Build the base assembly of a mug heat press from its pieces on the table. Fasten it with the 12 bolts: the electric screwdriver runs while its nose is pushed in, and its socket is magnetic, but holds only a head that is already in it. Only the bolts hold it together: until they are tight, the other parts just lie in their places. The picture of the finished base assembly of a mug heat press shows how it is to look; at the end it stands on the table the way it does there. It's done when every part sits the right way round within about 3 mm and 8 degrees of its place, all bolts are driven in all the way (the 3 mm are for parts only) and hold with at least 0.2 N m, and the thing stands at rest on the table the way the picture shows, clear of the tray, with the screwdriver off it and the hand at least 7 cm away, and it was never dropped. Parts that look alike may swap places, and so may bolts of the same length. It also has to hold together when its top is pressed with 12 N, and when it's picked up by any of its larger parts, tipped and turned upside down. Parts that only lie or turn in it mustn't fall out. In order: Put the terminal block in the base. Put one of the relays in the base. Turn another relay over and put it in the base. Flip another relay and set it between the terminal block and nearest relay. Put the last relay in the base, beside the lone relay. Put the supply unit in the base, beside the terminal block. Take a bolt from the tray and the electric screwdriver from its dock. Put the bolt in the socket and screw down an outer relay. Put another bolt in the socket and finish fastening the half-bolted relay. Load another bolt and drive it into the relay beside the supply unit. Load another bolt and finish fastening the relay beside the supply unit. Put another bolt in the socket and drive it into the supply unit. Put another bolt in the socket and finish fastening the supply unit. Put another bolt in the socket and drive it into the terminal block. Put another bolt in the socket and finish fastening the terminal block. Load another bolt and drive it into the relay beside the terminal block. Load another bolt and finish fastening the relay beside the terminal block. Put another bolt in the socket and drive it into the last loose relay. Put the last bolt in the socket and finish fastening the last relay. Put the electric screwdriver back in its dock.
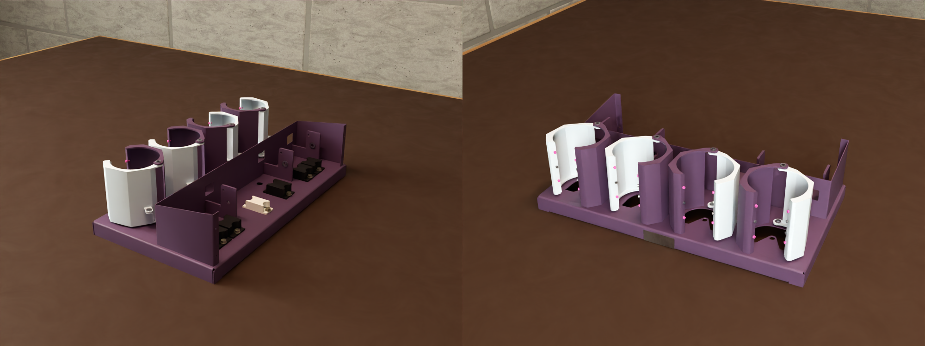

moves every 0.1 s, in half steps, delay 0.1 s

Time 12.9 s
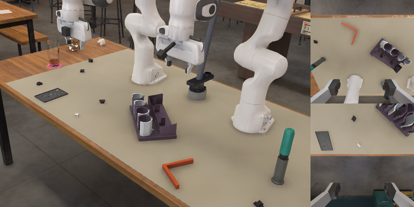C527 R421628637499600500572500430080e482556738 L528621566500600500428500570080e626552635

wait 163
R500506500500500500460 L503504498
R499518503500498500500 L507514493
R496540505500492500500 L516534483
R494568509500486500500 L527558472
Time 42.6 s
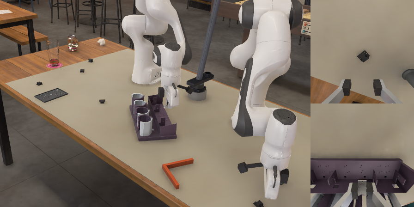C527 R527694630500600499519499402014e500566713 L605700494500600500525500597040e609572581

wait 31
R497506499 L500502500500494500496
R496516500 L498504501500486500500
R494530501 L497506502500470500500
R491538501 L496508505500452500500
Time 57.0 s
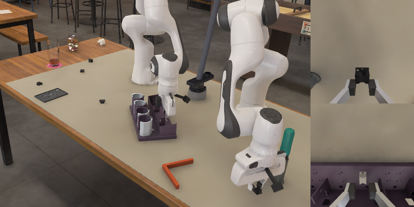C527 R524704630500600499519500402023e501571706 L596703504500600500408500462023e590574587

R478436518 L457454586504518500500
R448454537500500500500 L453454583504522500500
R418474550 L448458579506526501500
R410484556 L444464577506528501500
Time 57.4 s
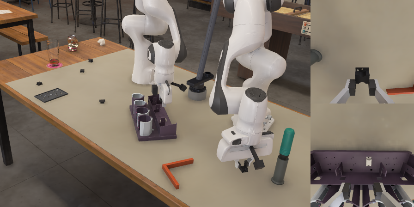C527 R517692635500600500519500402040e498563717 L587693521500600502403500475023e597563602

R407490555 L438472578506528501500
R405496556 L431480578505530504500
R405500559 L426488574505532504500
R406502561500502500500 L423496569507534503500
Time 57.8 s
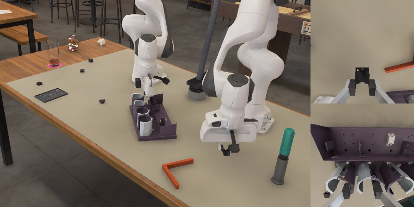C527 R495690649500600499520499402040e493557730 L571687539499600506400499500023e609556612

R406502561 L421502566507534503500
R407502560 L421504566506534506500
R409502559 L422502567506534506500
R410506560 L425502572506536506500
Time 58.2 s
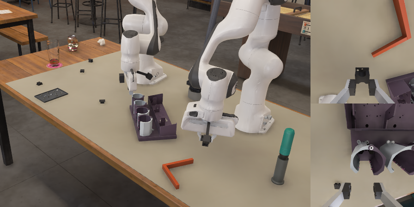C527 R478691660500600499519499402040e491555736 L557688552498600510402496522023e607556615

R409514559 L430502581506538506500
R408522557 L439504587504538507500
R412528555 L446504592504536507500
R419534552 L456504596506536506500
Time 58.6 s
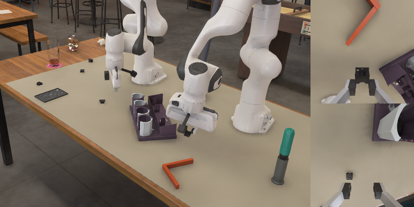C527 R458694672500600499519499402040e487555739 L542689569498599514412491547023e605556618

R434532541 L464504598506536506500
R454524528 L470506601504536507500
R473514514 L474508603505534509500
L474506603505532509500
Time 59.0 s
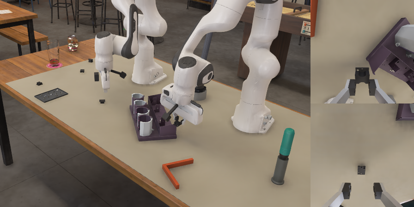C527 R446699680500600499519499402040e482556735 L535690590497598517429486569023e605555622

R498502501 L476506602504532507500
L477504604504530507500
L480504604504530507500
L480504604504528507500
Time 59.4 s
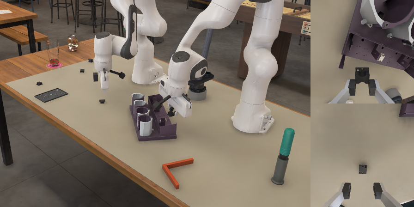C527 R445700680500600499519500402040e481557735 L530691612497598521447480582023e604555626

L480504604504526507500
L480506604504524507500
L479506603503522508500
L476506602501520506500
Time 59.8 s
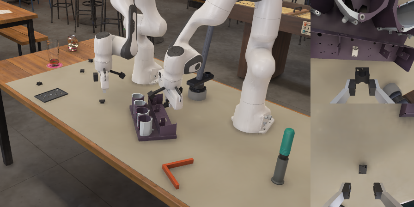C527 R445700680500600500519500402040e481557735 L526692634496597524464476590023e602555632

L476506602503518505500
L477504599503516505500
L483516586502512503500e471514537
L485534563502508503500
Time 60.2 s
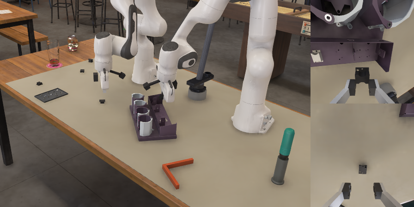C527 R445700680500600500519500402040e481557735 L520694658496597526478474594023e595558640

L490544537501504502500
L497540514
L498526501
hold
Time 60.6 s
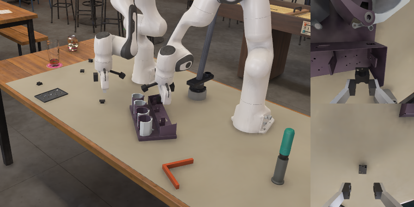C527 R445700680500600500519500402040e481557735 L519702663496596526480473594023e588561644

hold
hold
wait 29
R500500500500500500503 L500502500
R499504498500492500500 L499508498
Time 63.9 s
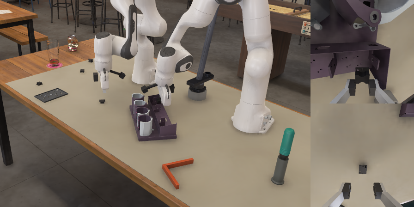C527 R445700680500600500519500402040e481557735 L519702662496596526480473594023e586562644

R497508499500482500500 L496518498
R496512500500464500500 L495524496500502500500
R496516500500446500500 L496524498
R497518499500432500500 L496520498
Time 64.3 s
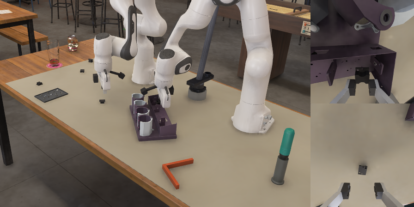C527 R445702680500600500538500407043e479558732 L518706662496596526481473594023e582565645

R497518499500426500500 L497518499
R494514499498424501500
R494514499498424501500 L500504500
R496512498500424500500
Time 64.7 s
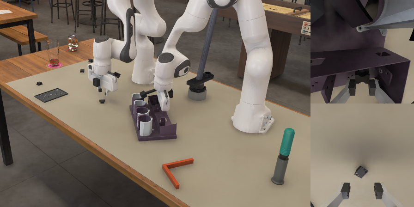C527 R444705680500600499576500435043e476559730 L518709662496596526481473594023e580566645

R497514499500424500500
R497514499500428500500
R497516499500434500500
R496514498500450500500
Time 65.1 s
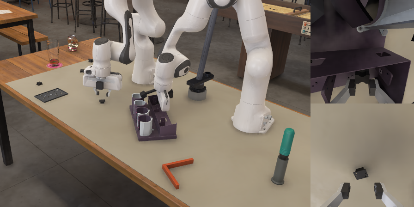C527 R443708680500600500599500487043e472561728 L518709662496596526481473594023e580566645

R496512500500468500500
R498506501500484500500
hold
hold
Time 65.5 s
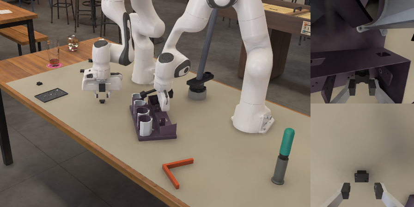C527 R442710680500600500599500515043e469563727 L518709662496596526481473594023e580566645

R500500500
hold
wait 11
R500502500
R499508498 L498504501
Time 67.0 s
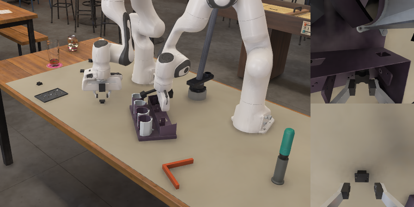C527 R442710680500600500599500514043e469563727 L518709662496596526481473594023e580566645

R499516498500502500500 L498506501
R500522500 L500508500
R500522500 L500506500
R499516498
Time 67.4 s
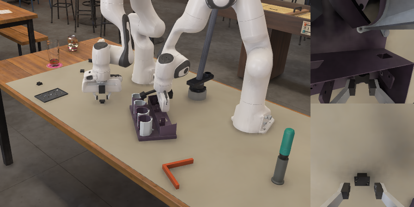C527 R442714680500600500599500513043e467565723 L518710662496596526481473594023e578567646

R500512500
hold
hold
hold
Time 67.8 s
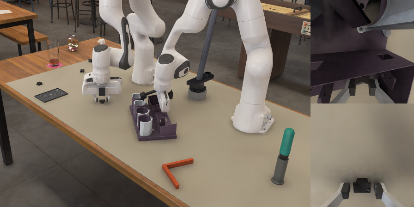C527 R442716680500600500599500513043e466566721 L518711662496596526481473594023e578567646

R500500500500500500482
hold
hold
hold
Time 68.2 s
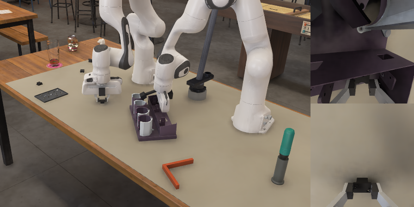C527 R442716679500600500599500513030e466566721 L518711662496596526481473594023e578567646

hold
R500500500500500500494
R500498500
R500490500
R499478498
R499472498
R500472500
